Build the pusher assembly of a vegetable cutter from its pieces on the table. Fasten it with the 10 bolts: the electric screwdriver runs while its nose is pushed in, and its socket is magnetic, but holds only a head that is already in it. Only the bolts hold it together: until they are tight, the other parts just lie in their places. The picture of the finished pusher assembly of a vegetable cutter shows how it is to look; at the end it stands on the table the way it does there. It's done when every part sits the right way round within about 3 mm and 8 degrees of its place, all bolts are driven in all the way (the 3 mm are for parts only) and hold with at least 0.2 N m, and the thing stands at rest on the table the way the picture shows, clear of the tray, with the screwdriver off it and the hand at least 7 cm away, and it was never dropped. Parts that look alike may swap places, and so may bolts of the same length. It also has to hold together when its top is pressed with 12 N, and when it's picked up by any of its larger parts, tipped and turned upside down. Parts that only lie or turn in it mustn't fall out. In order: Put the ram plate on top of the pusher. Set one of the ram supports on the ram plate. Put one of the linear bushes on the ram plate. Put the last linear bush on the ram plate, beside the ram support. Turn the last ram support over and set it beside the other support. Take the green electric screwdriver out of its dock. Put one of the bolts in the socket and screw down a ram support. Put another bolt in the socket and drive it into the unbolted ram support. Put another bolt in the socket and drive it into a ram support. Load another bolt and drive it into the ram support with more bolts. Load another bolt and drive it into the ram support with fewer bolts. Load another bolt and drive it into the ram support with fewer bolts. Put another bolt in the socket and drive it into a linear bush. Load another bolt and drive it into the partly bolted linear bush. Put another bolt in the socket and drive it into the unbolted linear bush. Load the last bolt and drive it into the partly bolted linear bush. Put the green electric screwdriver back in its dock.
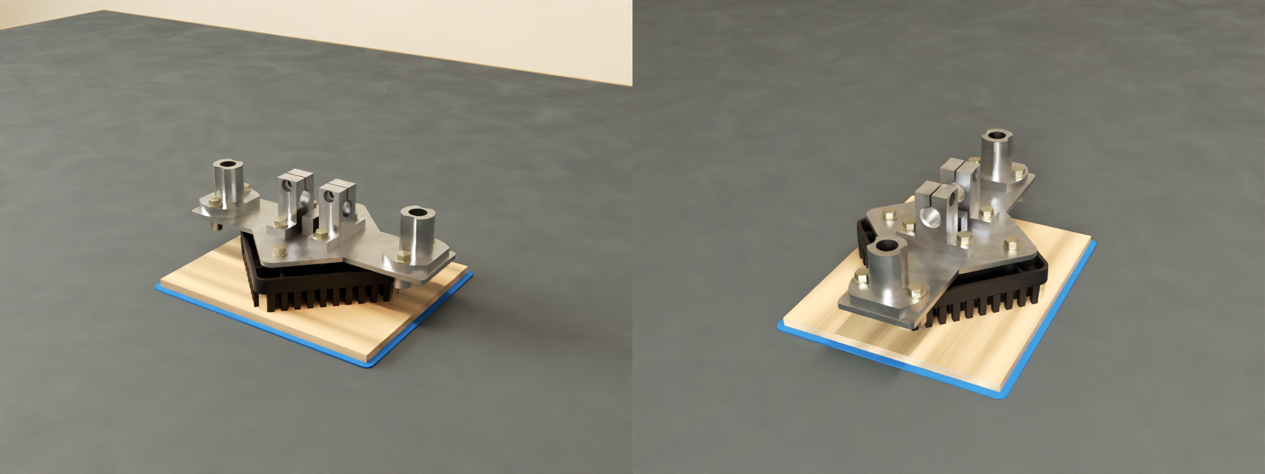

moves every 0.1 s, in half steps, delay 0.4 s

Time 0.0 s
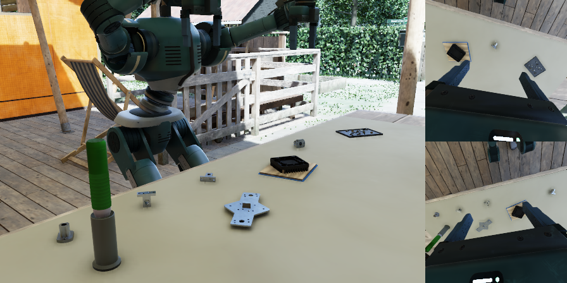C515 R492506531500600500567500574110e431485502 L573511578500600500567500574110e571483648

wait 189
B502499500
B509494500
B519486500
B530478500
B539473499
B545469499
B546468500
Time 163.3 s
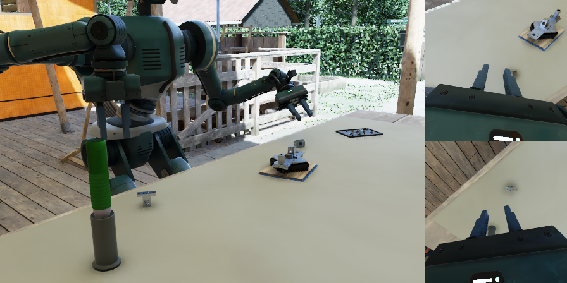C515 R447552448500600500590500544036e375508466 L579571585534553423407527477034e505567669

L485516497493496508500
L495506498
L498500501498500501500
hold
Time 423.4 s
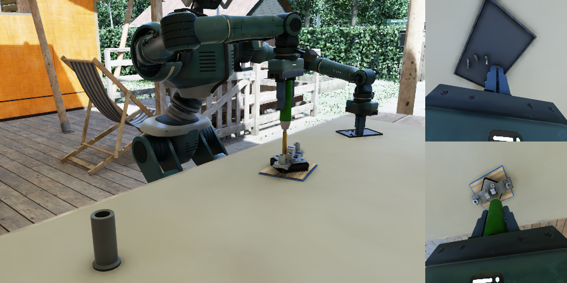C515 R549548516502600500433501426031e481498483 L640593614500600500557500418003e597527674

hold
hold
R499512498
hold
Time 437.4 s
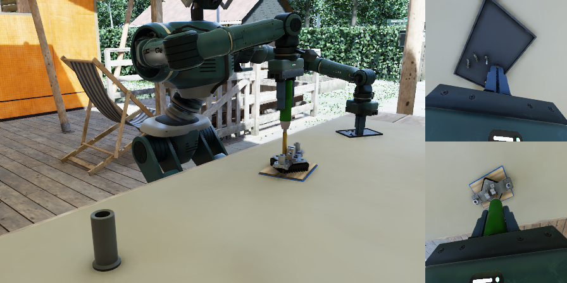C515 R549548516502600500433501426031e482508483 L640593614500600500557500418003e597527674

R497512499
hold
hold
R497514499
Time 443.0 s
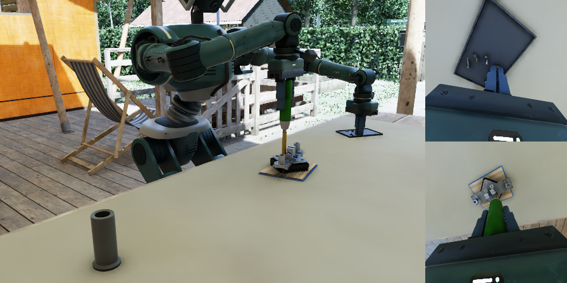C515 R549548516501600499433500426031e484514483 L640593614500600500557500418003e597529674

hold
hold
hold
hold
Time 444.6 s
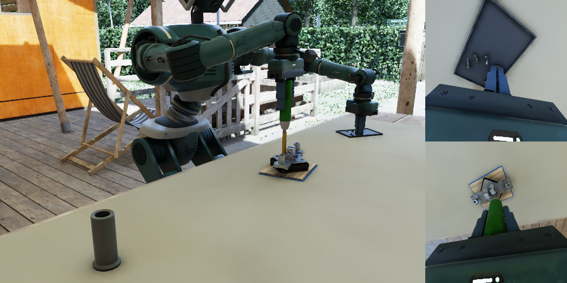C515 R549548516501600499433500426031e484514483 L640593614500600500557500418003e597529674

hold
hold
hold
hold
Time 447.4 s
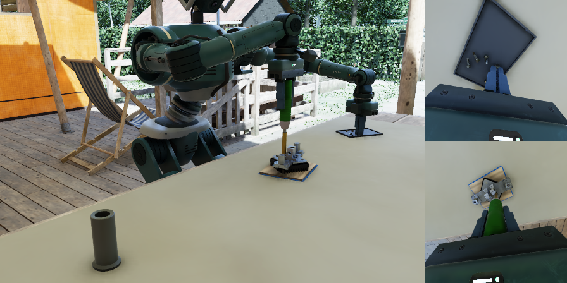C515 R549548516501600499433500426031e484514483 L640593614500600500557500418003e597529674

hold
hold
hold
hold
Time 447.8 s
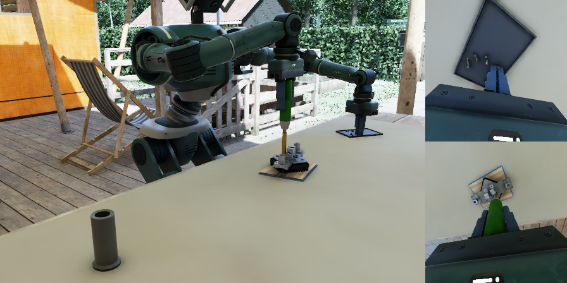C515 R549548516501600499433500426031e484514483 L640593614500600500557500418003e597529674

R500512500
R500510500
R500506500e497490499
R500502500
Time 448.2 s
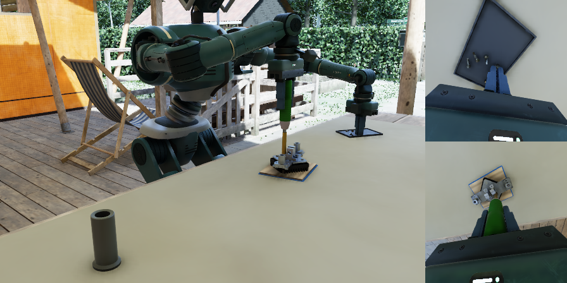C515 R549548516501600499433500426031e484514483 L640593614500600500557500418003e597529674

R500500500e497482499
R500500500 Le500506500
R498496501e496480500
R498496501
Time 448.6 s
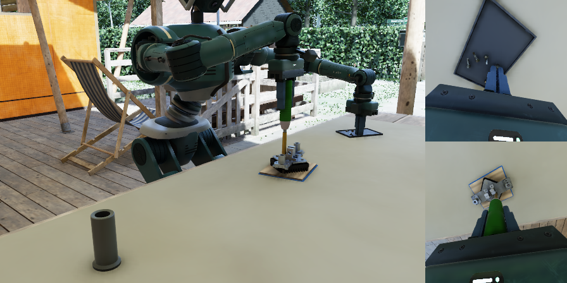C515 R549548516501600499433500426031e484513483 L640593614500600500557500418003e597528674

R500494500e496478500
hold
hold
hold
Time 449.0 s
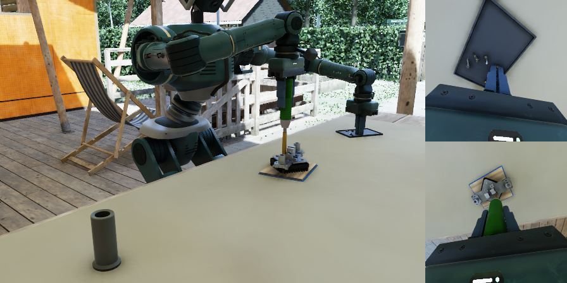C515 R549547516500600499433500426031e483510483 L640593614500600500557500418003e597529674

hold
hold
hold
hold
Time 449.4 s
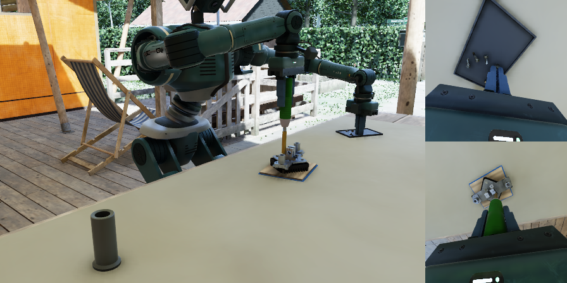C515 R549547516500600499433500426031e483507483 L640593614500600500557500418003e597529674

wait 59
R498498501
hold
R498498501
hold
R499498503
hold
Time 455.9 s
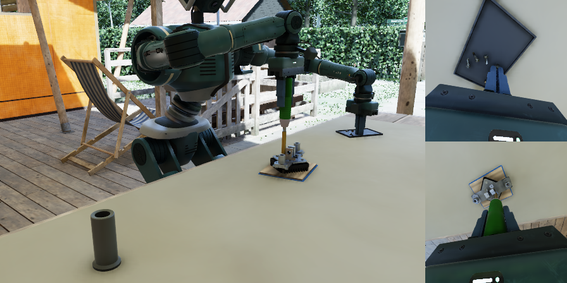C515 R549547516500600499433500426031e483507483 L640593614500600500557500418003e597529674

hold
hold
hold
hold
hold
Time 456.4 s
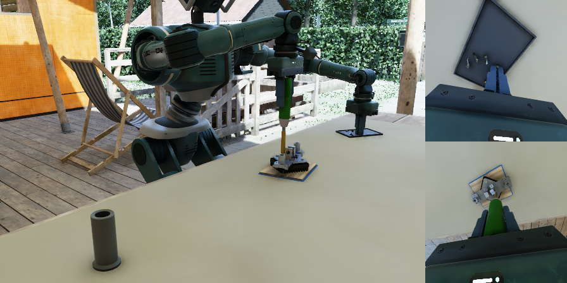C515 R548547516500600499433500426031e483507483 L640593614500600500557500418003e597529674

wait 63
R501498502
hold
R499498503
hold
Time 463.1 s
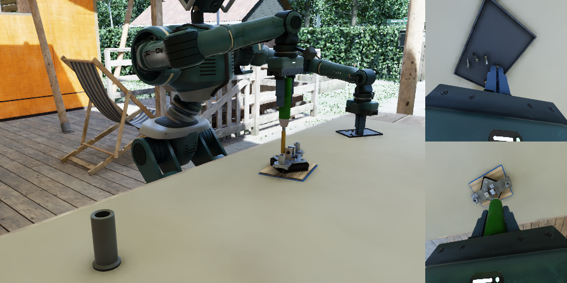C515 R548547516500600499433500426031e483507483 L640593614500600500557500418003e597529674

hold
hold
hold
hold
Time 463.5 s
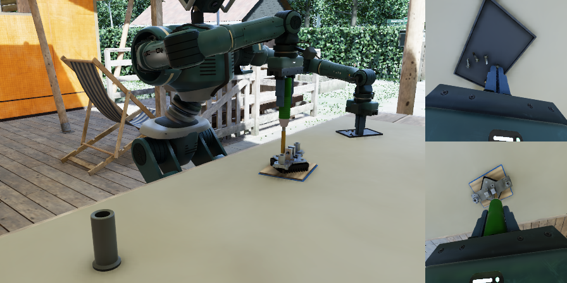C515 R548547516501600499433500426031e483507483 L640593614500600500557500418003e597529674

hold
hold
hold
hold
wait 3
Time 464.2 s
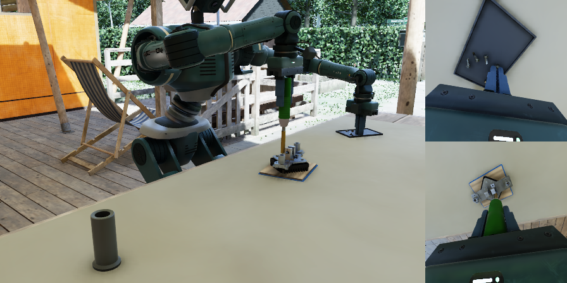C515 R548547516501600499433500426031e483507483 L640593614500600500557500418003e597529674

hold
hold
hold
hold
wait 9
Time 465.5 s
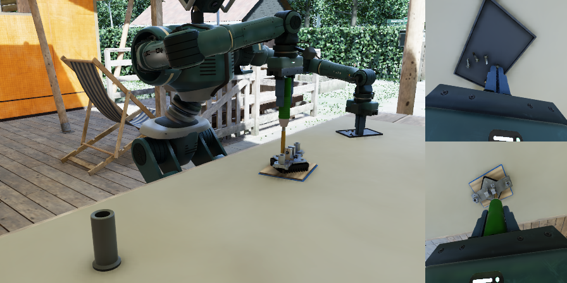C515 R548547516501600499433500426031e483507483 L640593614500600500557500418003e597529674

hold
hold
hold
hold
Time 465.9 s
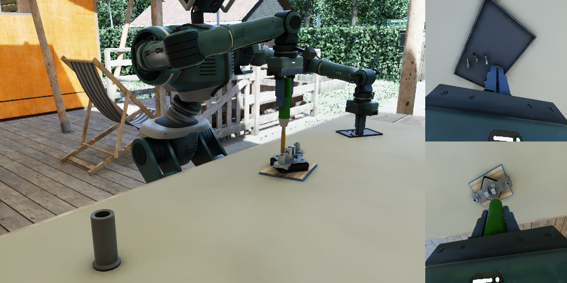C515 R548547516500600499433500426031e483507483 L640593614500600500557500418003e597529674

hold
hold
hold
hold
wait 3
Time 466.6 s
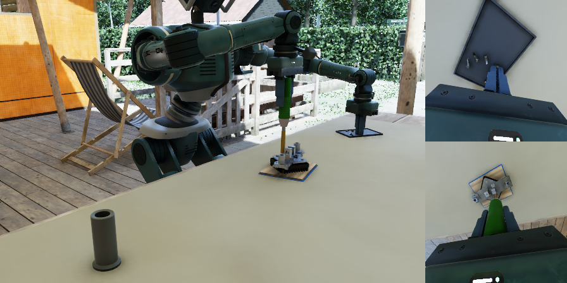C515 R548547516500600499433500426031e483507483 L640593614500600500557500418003e597529674

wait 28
R502498499
R501498497
hold
hold
hold
hold
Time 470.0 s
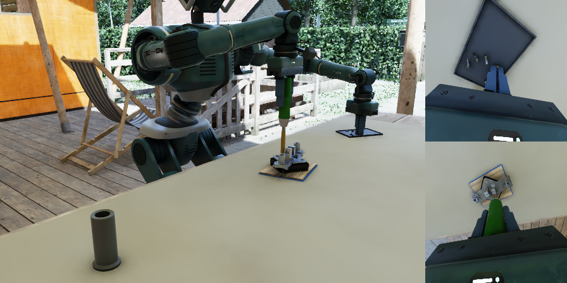C515 R548547516500600499433500426031e483507483 L640593614500600500557500418003e597529674

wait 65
R500500500
R499502498
hold
R502502499
hold
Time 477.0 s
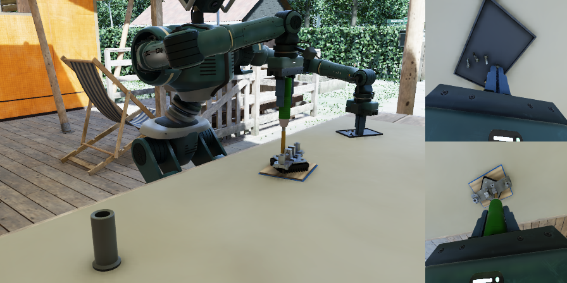C515 R548547516500600499433500426031e483507483 L640593614500600500557500418003e597529674

hold
R500498500
hold
hold
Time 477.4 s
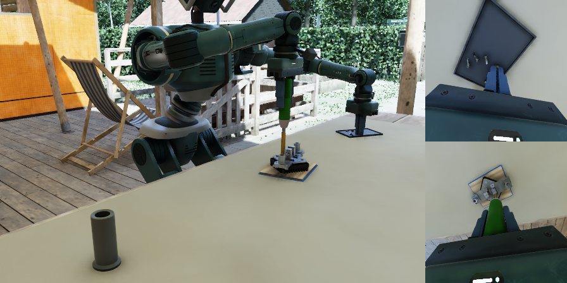C515 R548547516500600499433500426031e482507483 L640593614500600500557500418003e597529674

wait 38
R500504500
R500510500
R500514500
R500514500
hold
hold
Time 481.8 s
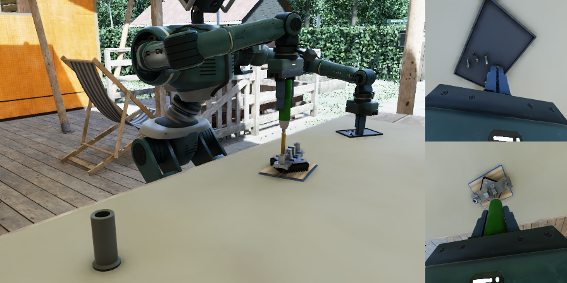C515 R548548516500600499433500426031e482508483 L640593614500600500557500418003e597529674

hold
hold
R500510500
hold
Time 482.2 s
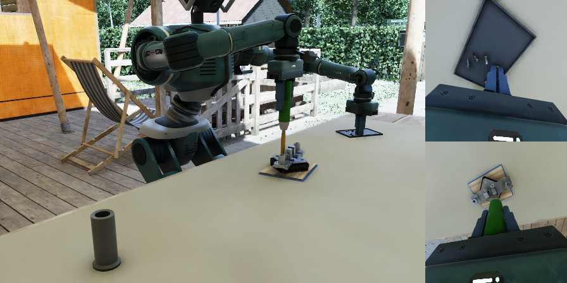C515 R548549516500600500433500426031e482508483 L640593614500600500557500418003e597529674

hold
hold
hold
R501510497
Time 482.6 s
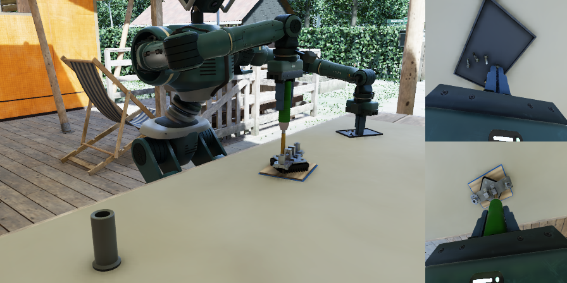C515 R548549516500600499433500426031e482508483 L640593614500600500557500418003e597529674

R502510499
R500512500
hold
hold
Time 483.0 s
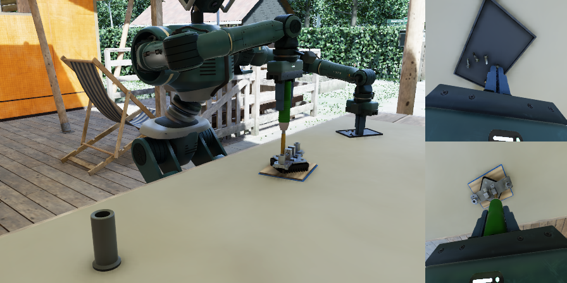C515 R548549516500600500433500426031e482508483 L640593614500600500557500418003e597529674

R500510500
R501512497
hold
hold
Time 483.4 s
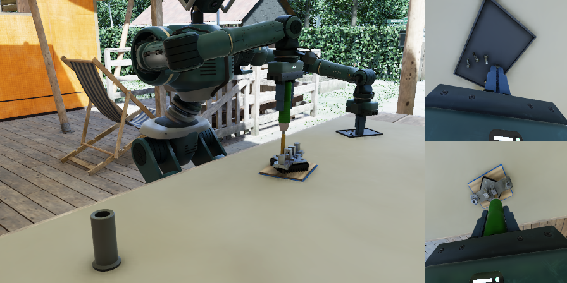C515 R548549516500600500433500426031e482509483 L640593614500600500557500418003e597529674

R500510500
R500512500
hold
hold
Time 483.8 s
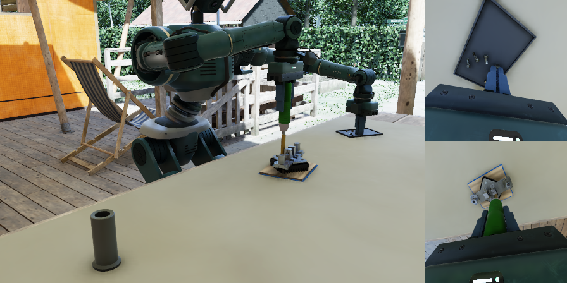C515 R548550516500600500433500426031e482509483 L640593614500600500557500418003e597529674

hold
R500512500
hold
hold
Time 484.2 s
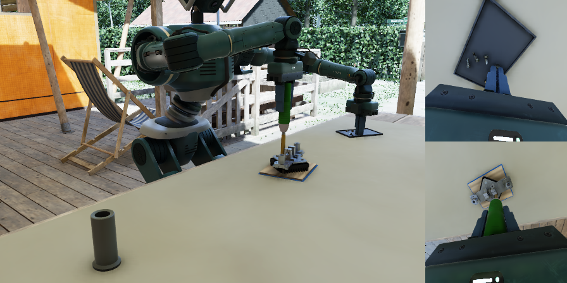C515 R548550516500600500433500426031e482509483 L640593614500600500557500418003e597529674

R501512497
hold
R500512500
hold
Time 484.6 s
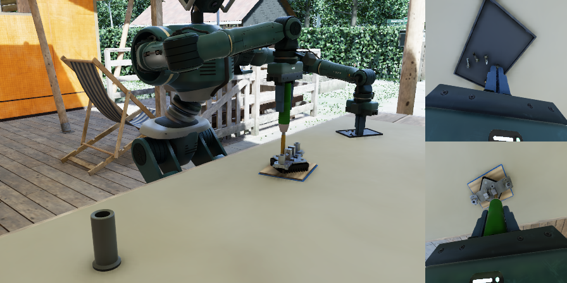C515 R548550516500600499433500426031e482509483 L640593614500600500557500418003e597529674

R500512500
hold
hold
hold
